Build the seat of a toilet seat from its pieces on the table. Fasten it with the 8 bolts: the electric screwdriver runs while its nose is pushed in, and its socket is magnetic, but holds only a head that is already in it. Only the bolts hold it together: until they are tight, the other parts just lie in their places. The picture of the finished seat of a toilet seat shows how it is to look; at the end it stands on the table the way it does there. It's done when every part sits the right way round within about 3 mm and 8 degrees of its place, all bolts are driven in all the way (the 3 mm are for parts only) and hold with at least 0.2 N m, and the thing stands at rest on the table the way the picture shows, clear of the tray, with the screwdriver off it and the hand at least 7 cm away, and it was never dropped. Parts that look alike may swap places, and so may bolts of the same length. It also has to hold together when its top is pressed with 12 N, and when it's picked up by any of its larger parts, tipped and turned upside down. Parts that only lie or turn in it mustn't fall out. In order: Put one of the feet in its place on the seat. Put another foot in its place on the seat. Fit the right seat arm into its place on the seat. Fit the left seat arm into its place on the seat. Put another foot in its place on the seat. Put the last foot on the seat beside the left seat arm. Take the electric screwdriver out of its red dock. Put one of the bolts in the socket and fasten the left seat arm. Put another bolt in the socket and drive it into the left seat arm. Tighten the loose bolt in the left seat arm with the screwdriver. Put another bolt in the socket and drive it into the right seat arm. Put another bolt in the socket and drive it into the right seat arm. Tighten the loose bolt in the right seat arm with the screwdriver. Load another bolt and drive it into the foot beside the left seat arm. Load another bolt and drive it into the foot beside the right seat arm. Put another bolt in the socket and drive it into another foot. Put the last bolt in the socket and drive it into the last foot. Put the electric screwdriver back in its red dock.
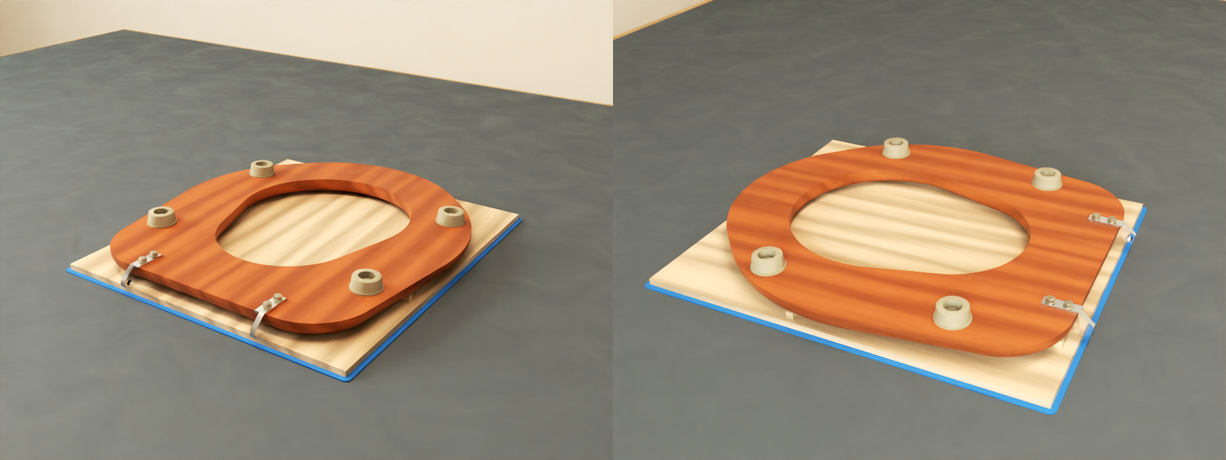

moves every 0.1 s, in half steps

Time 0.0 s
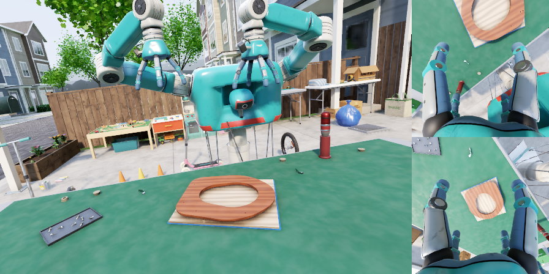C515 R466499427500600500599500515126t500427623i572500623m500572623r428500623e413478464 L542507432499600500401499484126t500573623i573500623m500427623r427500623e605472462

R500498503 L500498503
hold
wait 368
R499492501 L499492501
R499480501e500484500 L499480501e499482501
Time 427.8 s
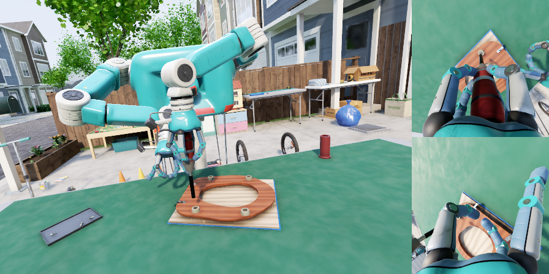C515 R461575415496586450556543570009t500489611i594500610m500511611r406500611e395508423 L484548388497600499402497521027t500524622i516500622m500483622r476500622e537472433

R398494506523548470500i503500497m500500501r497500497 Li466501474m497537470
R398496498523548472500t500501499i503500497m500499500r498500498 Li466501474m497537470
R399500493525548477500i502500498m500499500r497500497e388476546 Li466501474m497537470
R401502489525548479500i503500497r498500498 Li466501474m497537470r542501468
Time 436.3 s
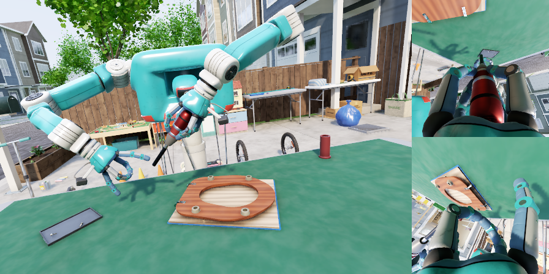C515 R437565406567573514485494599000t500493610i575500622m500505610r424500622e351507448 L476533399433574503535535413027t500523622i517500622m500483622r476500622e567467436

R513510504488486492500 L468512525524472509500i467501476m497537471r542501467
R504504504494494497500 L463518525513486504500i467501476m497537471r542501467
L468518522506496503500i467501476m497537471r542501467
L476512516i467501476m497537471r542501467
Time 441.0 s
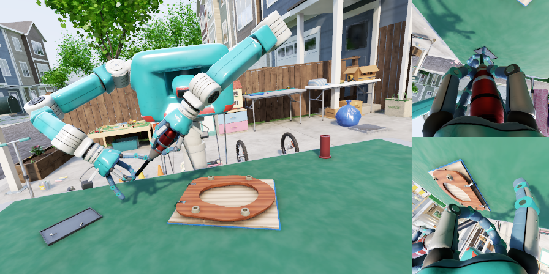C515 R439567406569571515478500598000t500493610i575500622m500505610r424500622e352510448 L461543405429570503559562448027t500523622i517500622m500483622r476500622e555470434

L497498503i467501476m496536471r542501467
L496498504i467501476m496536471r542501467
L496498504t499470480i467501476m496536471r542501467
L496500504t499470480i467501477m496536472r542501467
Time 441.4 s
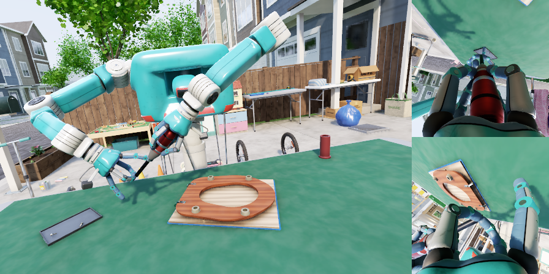C515 R439567406569571515478500598000t500493610i575500622m500505610r424500622e352510448 L460544406429570503559562448027t500523622i517500622m500483622r476500622e555471433

L496500504t499470480i467501476m496536471r542501467
Lt499470480i467501476m496536471r542501467
L497498503t499470480i467501476m496536471r542501467
Lt499470480i467501476m496536471r542501467
Lt499470480i467501476m496536471r542501467
Lt499470480i467501477m496536472r542501467
Lt499470480i467501477m496536472r542501467
Lt499470480i467501477m496536472r542501467
Lt499470480i467501477m496536472r542501467
Lt499470480i467501477m496536472r542501467
Lt499470480i467501477m496536472r542501467
Lt499470480i467501477m496536472r542501467
Lt499470480i467501477m496536472r542501467
Lt499470480i467501477m496536472r542501467
Lt499470480i467501477m496536472r542501467
Rt500505497 Lt499470480i467501477m496536472r542501467
Lt499470480i467501477m496536472r542501467
R504496501t500503498m500495497 Lt499470480i467501477m496536472r542501467
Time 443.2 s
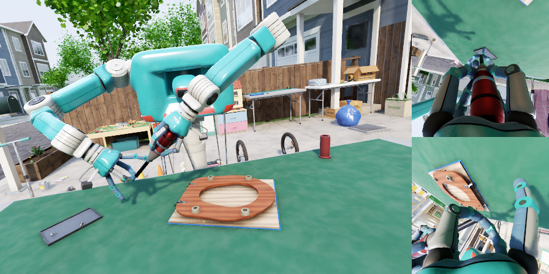C515 R438568406568571515479500598000t500494610i575500622m500505610r424500622e352510448 L460544405429570503559562448027t500523622i517500622m500483622r476500622e554471433

Rt500501499m500498499 Lt499470480i467501477m496536472r542501467
R501494501t500499500m500501500 Lt499470480i467501477m496536472r542501467
Rt500497500m500502500 Lt499470480i467501477m496536472r542501467
Rm500503500 Lt499470480i467501477m496536472r542501467
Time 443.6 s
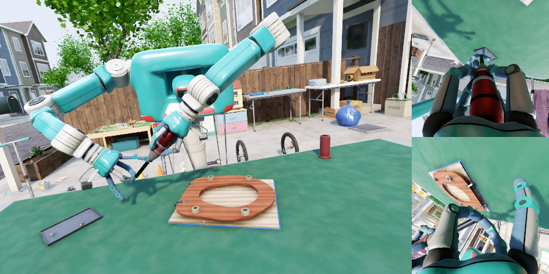C515 R438568406569571515479500598001t500492610i575500622m500507610r424500622e352510448 L460544405429570503559562448027t500523622i517500622m500483622r476500622e554471433

Lt499470480i467501477m496536472r542501467
Rt500498500 Lt499470480i467501477m496536472r542501467
Lt499470480i467501477m496536472r542501467
Rt500496500m500503500 Lt499470480m496536472r542501467
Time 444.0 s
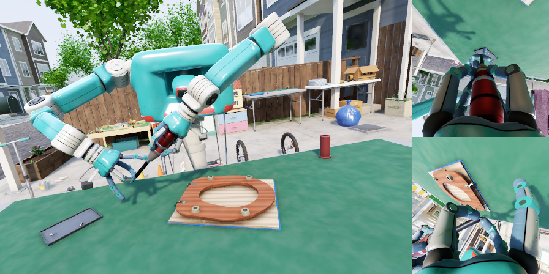C515 R439568406569571515478500598005t500490610i575500622m500509610r424500622e352510448 L460544406429570503559562448027t500523622i517500622m500483622r476500622e554471433

R496492502t500498500 L504492501t499470480m496536472r542501467
R489486500t500497500i504500498m500505499r496500498 L510486498t499470480m496536472r542501467
R480482501t500498500i512500494m500504500r488500494 L518478495496504499500t499470480i467501476m496536472r542501467
R476482499t500498501i516500490m500503501r488500493 L524474495490512496500t499470480i467501476m496536472r542501467
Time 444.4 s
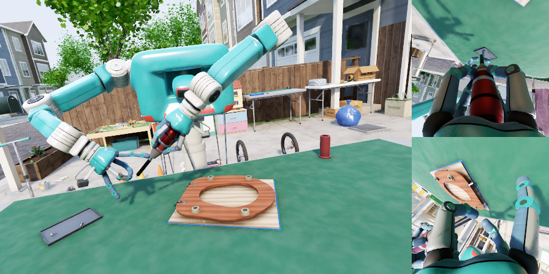C515 R436565406569571515478500598013t500487610i583500619m500513610r417500619e351508449 L463542405430571503558560445027t500523622i517500622m500483622r476500622e556470434

R476484499i514500490r489500493 L530472498477524492500t499470480i467501476m496536472r542501467
R482486502i508500493m500501501r494500495 L534474505467536488500t499470480i467501476m496536472r542501467
R489490503i506500495r494500496 L540478513457548484500t499470480i467501476m496536471
Ri506500495 L539484523450560483500t499470480i467501476m496536471r542501466
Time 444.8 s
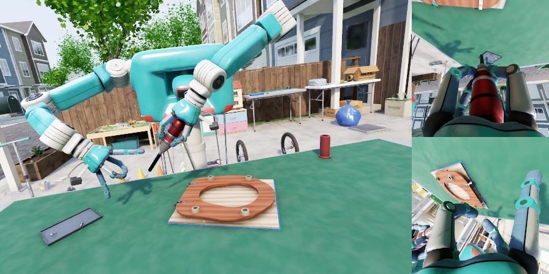C515 R432563406569571515478500598015t500486611i591500613m500514611r411500615e349506450 L471538406438578503541536416027t500523622i517500622m500483622r476500622e560463435

R499496501r495500496 L535490530450566480500t499470480i467501476m496536471r542501466
Ri506500495r495500496 L532494533453570480500t499470480i467501476m496536472r542501467
Ri503500497r495500496 L532496536456572480500t499470480i467501476m496536472r542501467
Ri503500497 L532498539457572482500t499470480i467501476m496536472r542501467
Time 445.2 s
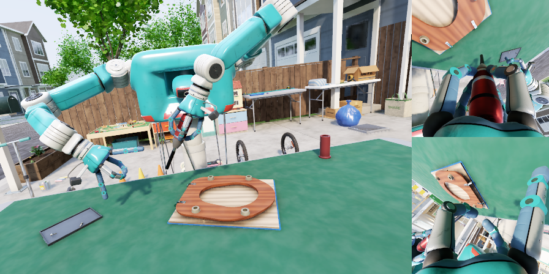C515 R432563406569571515478500598015t500486611i595500610m500514611r405500610e349506450 L479539414452588503492498400027t500523622i517500622m500483622r476500622e561456437

L532500541461574483500t499470480i467501476m496536472r542501467
L530502542465576481500t499470480i467501476m496536472r542501467
L530506542467578480500t499470480i467501476m496536472r542501467
L528508540470580480500t499470480i467501476m496536472r542501467e490480505
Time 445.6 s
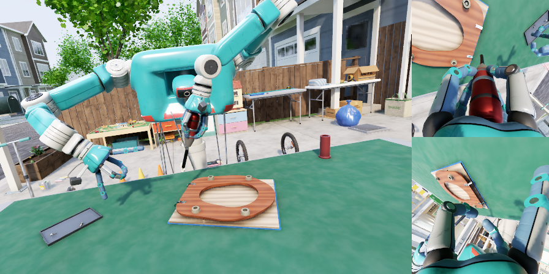C515 R432563406569571515478500598015t500486611i596500608m500514611r404500609e349506450 L486541423467594502436479426027t500523622i517500622m500483622r476500622e562452439

L527510542475580480500t499470480i467501476m496536472r542501467
L525510540478580479500t499470480i467501476m496536472r542501467
L524514539482582481500t499470480i467501476m496536472r542501467
L522518537487582479500t499470480i467501476m496536472r542501467
